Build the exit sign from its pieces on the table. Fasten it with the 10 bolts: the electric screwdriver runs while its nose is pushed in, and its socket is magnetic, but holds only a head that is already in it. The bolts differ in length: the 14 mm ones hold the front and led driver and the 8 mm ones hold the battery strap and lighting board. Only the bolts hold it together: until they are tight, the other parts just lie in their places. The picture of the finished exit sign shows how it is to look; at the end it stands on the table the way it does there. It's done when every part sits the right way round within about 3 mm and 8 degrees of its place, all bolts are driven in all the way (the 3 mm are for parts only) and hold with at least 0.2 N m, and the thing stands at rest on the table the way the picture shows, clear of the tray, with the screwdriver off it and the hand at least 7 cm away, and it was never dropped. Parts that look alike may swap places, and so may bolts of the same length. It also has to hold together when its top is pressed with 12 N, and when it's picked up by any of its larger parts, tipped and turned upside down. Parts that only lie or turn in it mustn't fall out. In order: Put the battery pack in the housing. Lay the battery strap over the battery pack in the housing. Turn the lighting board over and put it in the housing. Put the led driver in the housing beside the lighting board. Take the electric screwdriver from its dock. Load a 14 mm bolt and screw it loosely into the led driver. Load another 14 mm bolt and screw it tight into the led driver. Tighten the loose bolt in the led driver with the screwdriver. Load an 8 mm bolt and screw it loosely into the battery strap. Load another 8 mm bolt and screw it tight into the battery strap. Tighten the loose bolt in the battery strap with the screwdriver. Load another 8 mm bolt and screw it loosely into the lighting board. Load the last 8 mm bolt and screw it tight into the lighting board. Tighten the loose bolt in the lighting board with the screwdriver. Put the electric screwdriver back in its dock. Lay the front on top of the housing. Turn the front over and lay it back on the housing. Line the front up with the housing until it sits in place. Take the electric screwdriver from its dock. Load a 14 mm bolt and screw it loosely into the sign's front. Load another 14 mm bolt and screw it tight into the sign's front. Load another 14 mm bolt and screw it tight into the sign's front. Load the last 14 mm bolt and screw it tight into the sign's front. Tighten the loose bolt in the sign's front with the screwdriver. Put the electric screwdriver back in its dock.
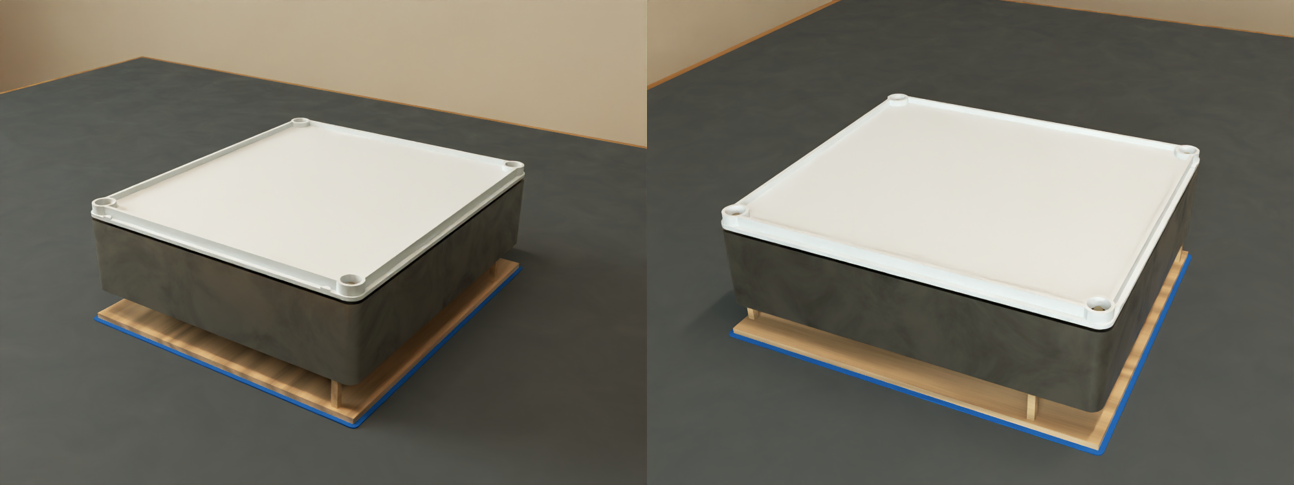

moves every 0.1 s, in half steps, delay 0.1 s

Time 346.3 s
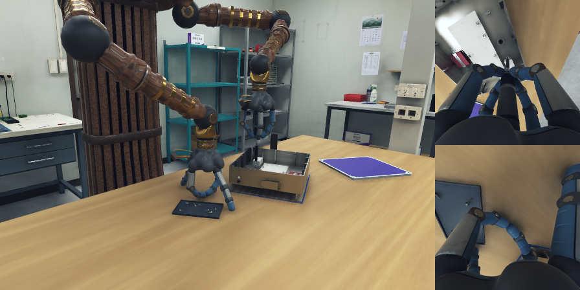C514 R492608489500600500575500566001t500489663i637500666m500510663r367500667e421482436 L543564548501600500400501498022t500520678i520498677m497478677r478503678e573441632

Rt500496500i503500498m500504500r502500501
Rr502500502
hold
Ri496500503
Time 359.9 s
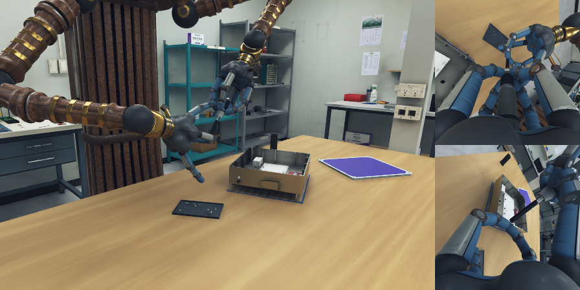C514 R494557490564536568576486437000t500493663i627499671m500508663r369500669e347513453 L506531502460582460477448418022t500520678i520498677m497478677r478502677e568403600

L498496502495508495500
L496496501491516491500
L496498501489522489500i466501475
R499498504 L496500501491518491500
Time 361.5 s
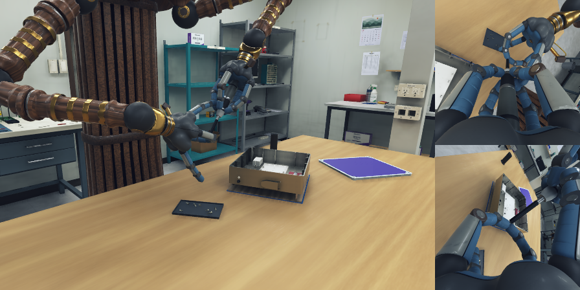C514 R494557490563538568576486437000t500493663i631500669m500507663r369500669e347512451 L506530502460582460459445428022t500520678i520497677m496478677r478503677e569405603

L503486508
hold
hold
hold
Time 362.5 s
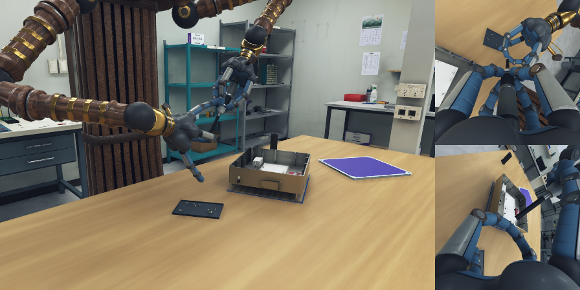C514 R495557490563538568576486437000t500493663i631500669m500507663r369500669e347512451 L507528503460582460459444428022t500520678i520498677m496478677r478503677e569405607

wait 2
L498500502502494502500
L498502500505488505500
L498504500509482507500
L496508499511476509500
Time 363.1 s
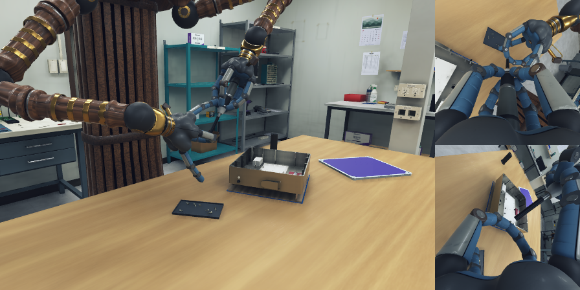C514 R495557490563538568576486437000t500493663i630500669m500507663r369500669e347512451 L507528503460582460465445424022t500520678i520498677m496478677r478502677e569404605

L494508499511478509500e494488471
L492506499507486507500e493490473
L494506497503492504500
L494506497
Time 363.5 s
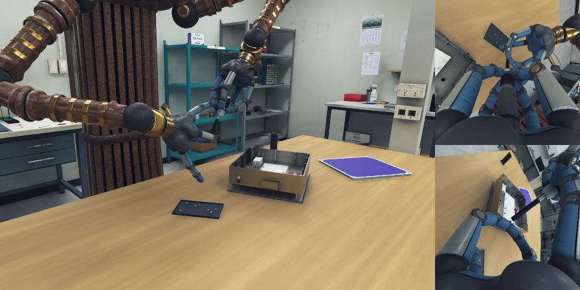C514 R494557490563537568576486437000t500493663i628500670m500507663r369500669e347512452 L507531503460582460479449417022t500520678i520498677m497478677r478502677e568401600

L494504499
L496502499
hold
L496496501498502498500
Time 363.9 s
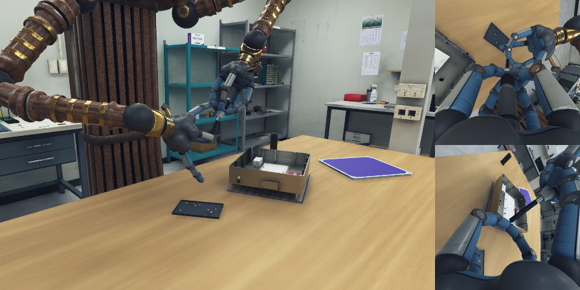C514 R494557490563537568576487437000t500493663i628501671m500507663r369500669e347512452 L506532502460582460480449416022t500520678i520498677m497478677r478502677e567401599

L496496501495508495500
L496496501493516491500
L498498502491520489500
L498500500489518489500
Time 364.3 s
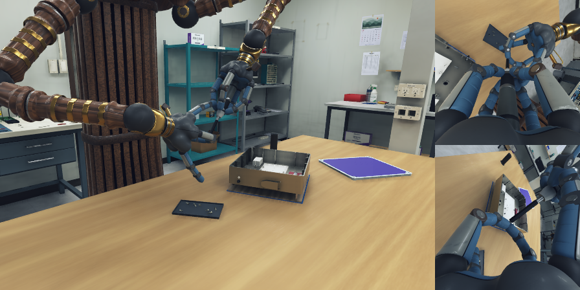C514 R494557490563537568576486437000t500493663i629500670m500507663r369500669e347512452 L506531502460582460471447420022t500520678i520498677m497478677r478502677e568402600

L496502499493514493500
hold
L497498504497506496500
L497494504495510493500
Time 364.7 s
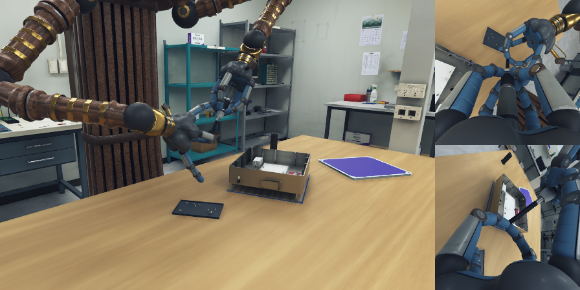C514 R494557490563538568576486437000t500493663i630500669m500507663r369500669e347512451 L506532502460582459462445426022t500520678i520498677m496478677r478503677e568404600

L497496504493516491500e505514507
L498498502489520491500t500477486
L498500502489518491500e507520507
L496502501495512495500e503512496
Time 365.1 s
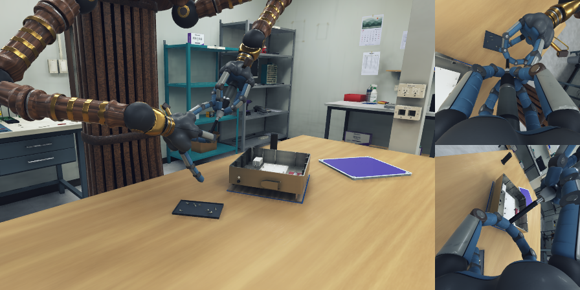C514 R494557490563538568576486437000t500493663i630500669m500507663r369500669e347512451 L506531502461582459449443435022t500520678i520498677m496478677r478503677e569404601

L494506499498506498500e501512492
L494508497
L494506497r534499477
Rm502497498 L494506497
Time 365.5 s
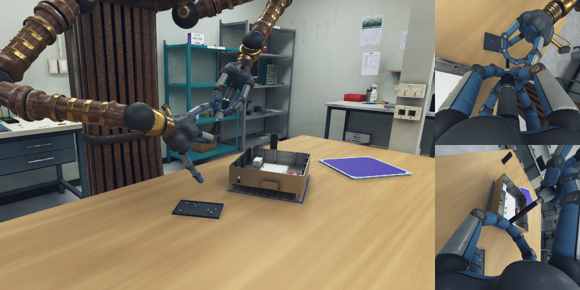C514 R494558490563538568576486437000t500492663i630500669m499508663r369500669e347512451 L506532502460582459445443438022t500520678i520498677m496478677r478503677e569405601

hold
L496500501
L497494504
L499488506
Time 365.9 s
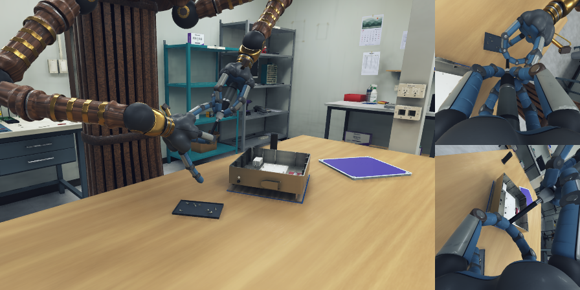C514 R494558490563538568576486437000t500492663i630500669m499508663r369500669e347512451 L506533502460582460445444438022t500520678i520498677m496478677r478503677e569405600

L501484508
Rm502497497 L505480511498500500500
L505482511
Rm498498498 L503486508r534498477
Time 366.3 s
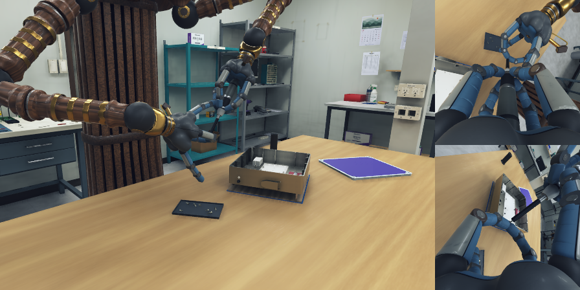C514 R495557490563538568576486437000t500493662i630500669m502507662r369500669e347512451 L507529503461582459445443439022t500520678i520498677m496478677r478503677e569404604

L503492506
hold
L498498502
hold
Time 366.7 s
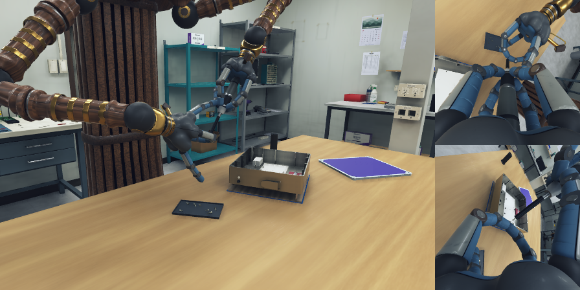C514 R495557490563538568576486437000t500493662i630500669m501507662r369500669e347512451 L507528504460582459445443439022t500520678i520498677m496478677r478502677e569404607

hold
hold
hold
hold
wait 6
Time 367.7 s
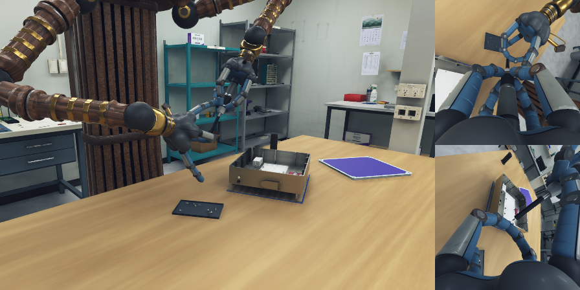C514 R495557490563538568576486437000t500493662i630500669m501507662r369500669e347512451 L507528504460582459445443439022t500520678i520498677m496478677r478502677e569404606

hold
hold
hold
hold
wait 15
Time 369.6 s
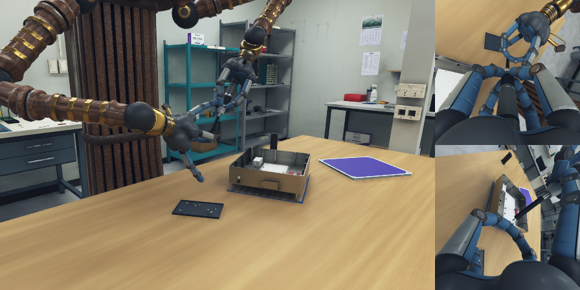C514 R495557490563538568576486437000t500493662i630500669m501507662r369500669e347512451 L507528504460582459445443439022t500520678i520498677m496478677r478502677e569404606

hold
hold
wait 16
Li466502476
hold
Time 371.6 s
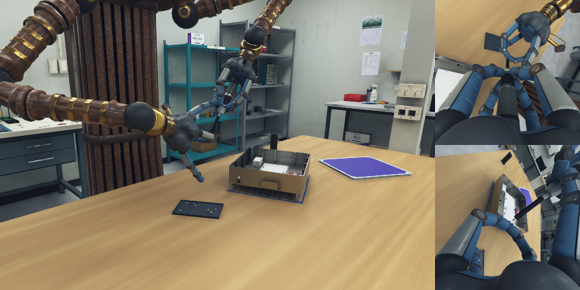C514 R495557490563538568576486437000t500493662i630500669m501507662r369500669e347512451 L507528504460582459445443439022t500520678i520498677m496478677r478502677e569404606

hold
R500500502 L499498504
R498502500494496499500t500499500i504500497m499501500r497500498 L509500511
R498506498488492500500t500495500i511500492m499505500r490500493 L523504521500502498500
R499510492478488499500t500492501i513500490m500508501r486500489 L545506528503508494500
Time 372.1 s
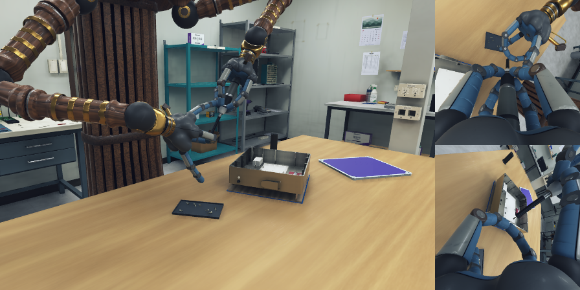C514 R494558490562540568578484439000t500492662i632500668m500507662r367500668e348511450 L509529505461582459445443439022t500520678i520498677m496478677r478502677e569405608

R500516486470484500500i510500492m500507501 L565510529506516489500
R498520486464480499500i507500495 L580516519508524483500e509534521
R496522483462478499500i504500497 L590520506509532477500
R496524481462476499500r499500499 L595520498511536475500e504516470
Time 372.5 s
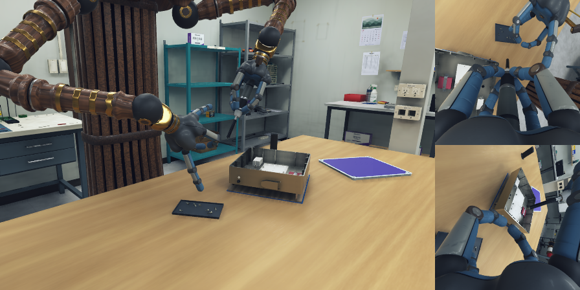C514 R494562487553555564584471455010t500485663i645500658m500515663r355500658e353505443 L525532510464588468431452446022t500520678i520498677m496478677r478502677e572412617

R496524483462476501500 L600516493512536473500
R494524485462476501500e546448456 L596516492512536471500
R494524485464474501500 L592516494512538471500
R496522485464472501500 L592514494510538471500e494496441
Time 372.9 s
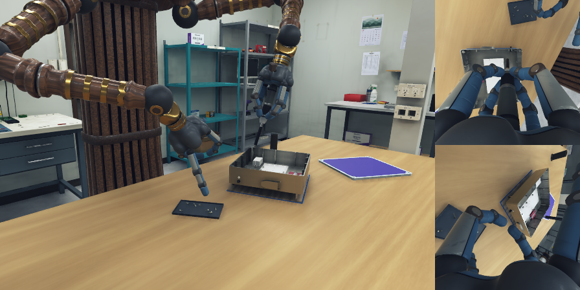C514 R493569482542572555590461482010t500485663i646500658m500515663r354500657e361494434 L547537510475596485411471465022t500520678i520498677m496478677r478502677e572415611

R498522486463472503500 L592514494510536471500
R498524486465472503500 L587520495510534471500t500477485
R498524486467472506500 L579530496510530473500
R496524485467470506500 L557538497507522481500e496520451
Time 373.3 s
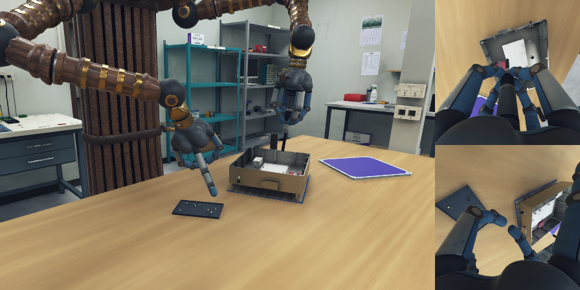C514 R492575478530586542592462513010t500485663i646500657m500515663r354500657e372485428 L567542509491600497401491489022t500520678i520498677m496478677r478502677e571415601

R496524485469468508500 L533546496504514486500
R494526483468468510500 L514554500503508492500
R494528483470468510500 L502560502r534497477
R496526483472466510500e577468496 L499558504e505564495
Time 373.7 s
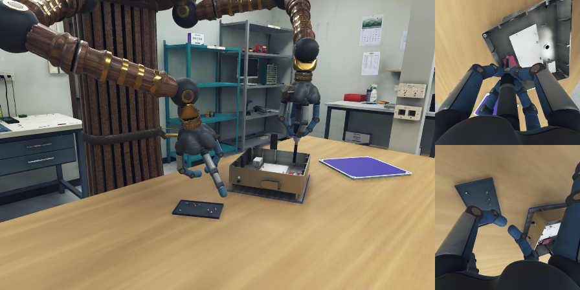C514 R491582474516595526586474543010t500485663i646500657m500515663r354500657e386477424 L574554509498600501400498499022t500520678i520498677m496478677r478502677e571421594

R496526487472466510500 L497552504498500498500
R498530488472468510500 L497538504
R498538488474470511500 L496522499
R499546490481478508500
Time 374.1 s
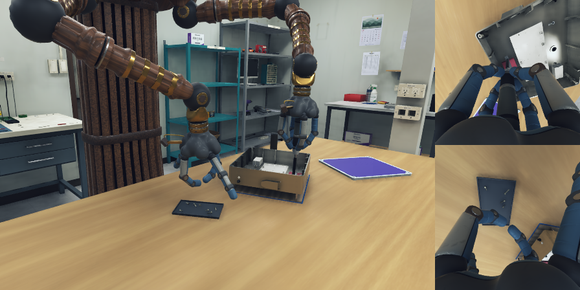C514 R490589470504600509573491567010t500485663i646500657m500515663r354500657e401471424 L574565509499600501400499498022t500520678i520498677m496478677r478502677e572432593

R497550494485486506500 L496498499
R496540497492492503500e530514514 L496496501
R496526499
R496512497 Lr534498477
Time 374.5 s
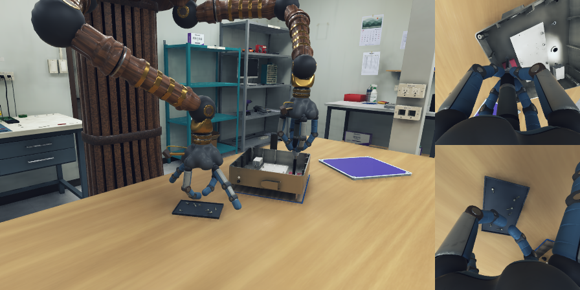C514 R490599468500600500566500575010t500485663i646500657m500515663r354500657e410473428 L574566509499600501400499499022t500520678i520498677m496478677r478502677e572433593

hold
hold
R498498502
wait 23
L496498499500500498500
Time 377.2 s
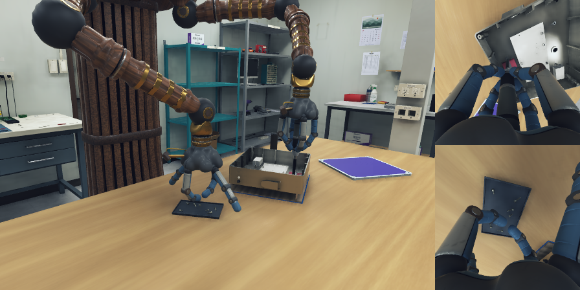C514 R490600468500600500567500575010t500485663i646500657m500515663r354500657e410474428 L574566509499600501400499499022t500520678i520498677m496478677r478502677e572433593

L496500499
L496500497498500498500
L496502499m503533477
L498502502
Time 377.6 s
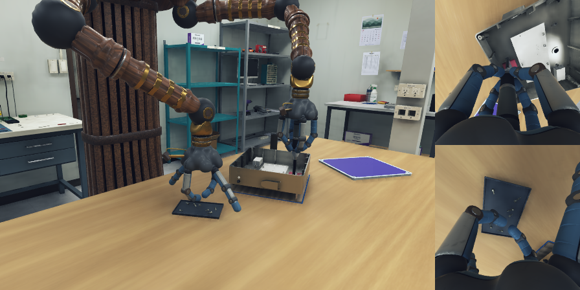C514 R490600468500600500567500575010t500485663i646500657m500515663r354500657e410474428 L574567508500600500400500498022t500520678i520498677m496478677r478502677e572433592

hold
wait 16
L498496500
L500496500
L500496502
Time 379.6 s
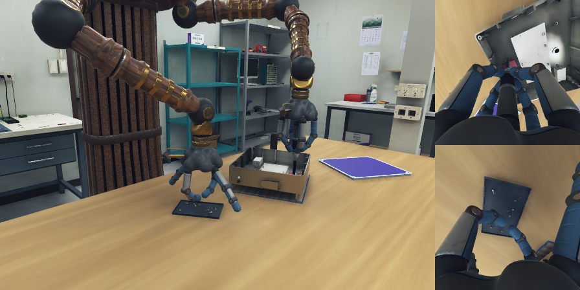C514 R490600468500600500567500575010t500485663i646500657m500515663r354500657e410474428 L574567508500600500400500498022t500520678i520498677m497478677r478502677e572433592

L500498502
L498500502
hold
hold
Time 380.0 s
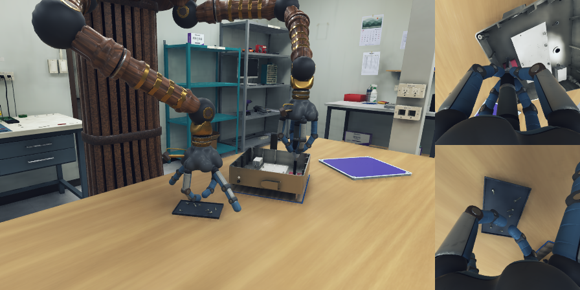C514 R490600468500600500567500575010t500485663i646500657m500515663r354500657e410474428 L574568509500600500400500498022t500520678i520498677m497478677r478502677e572433592

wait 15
L498498502
L500500502
L499500504
hold
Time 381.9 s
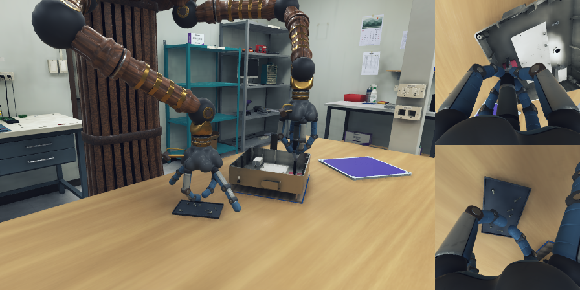C514 R490600468500600500567500575010t500485663i646500657m500515663r354500657e410474428 L574568509500600500400500498022t500520678i520498677m497478677r478502677e572434592

L499500504
hold
hold
hold
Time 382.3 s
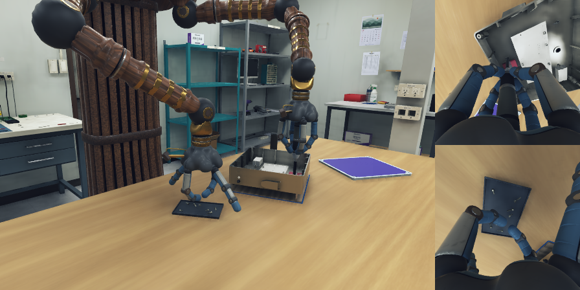C514 R490600468500600500567500575010t500485663i646500657m500515663r354500657e410474428 L574568509500600500400500498022t500520678i520498677m497478677r478502677e572434593

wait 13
Li466501475m502533477
L498500502
L498502502
L498504502
L498508502t500477486
L498512500
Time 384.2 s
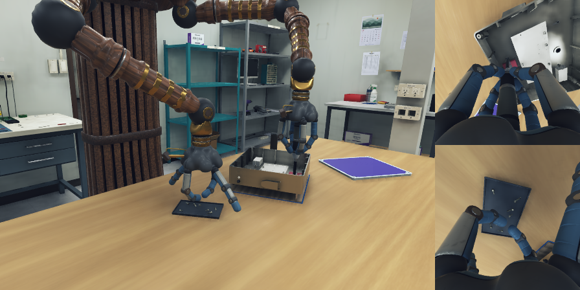C514 R490600468500600500567500575010t500485663i646500657m500515663r354500657e410474428 L574569509500600500400500498022t500520678i520498677m497478677r478502677e572434593

L498514500
L498512500e499524494
Le500530502
L500508502e501530506
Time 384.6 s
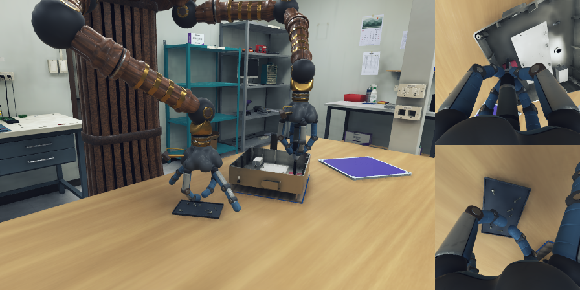C514 R490600468500600500567500575010t500485663i646500657m500515663r354500657e410474428 L574569509500600500400500498022t500520678i520498677m496478677r478503677e572436593

L500504502t500476485i468502478m504533478e501526506
L499498504
L499490504i468502477
L500484502
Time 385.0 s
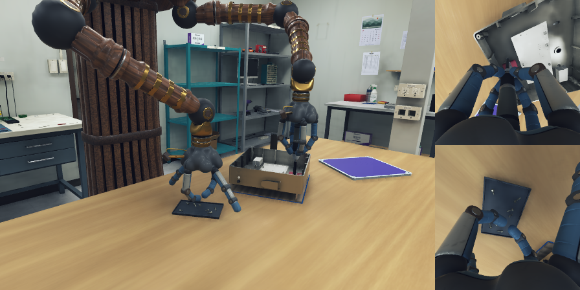C514 R490600468500600500567500575010t500485663i646500657m500515663r354500657e410474428 L575569509500600500400500498022t500520678i520498677m497478677r478503677e573439595

L498478502i467502477
L498472500t500476484
L496478499m503533477
L496488499
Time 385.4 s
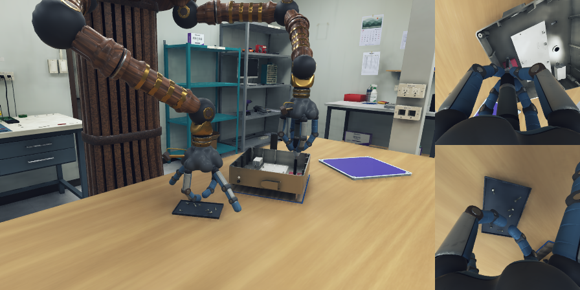C514 R490600468500600500567500575010t500485663i646500657m500515663r354500657e410474428 L575566509500600500400500498022t500520678i520498677m497478677r478502677e573437597

Li467501477
hold
hold
Lm502533477
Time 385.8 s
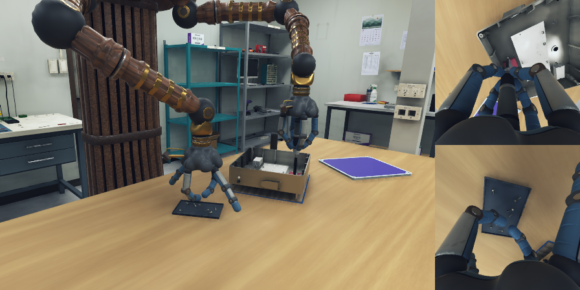C514 R490600468500600500567500575010t500485663i646500657m500515663r354500657e410474428 L575565509500600500400500498022t500520678i520498677m497478677r478502677e573436597

hold
hold
Lt500476485
hold
hold
Lr534499477
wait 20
Lm502533477
hold
hold
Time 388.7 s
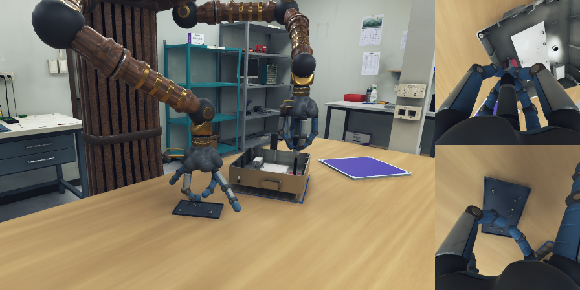C514 R490600468500600500567500575010t500485663i646500657m500515663r354500657e410474428 L575565509500600500400500498022t500520678i520498677m496478677r478503677e573436597

hold
hold
hold
hold
hold
hold
Li467501476
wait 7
R498502502500498500500
R497508504500496500500
R495514505500494500500
R493520505498492500500
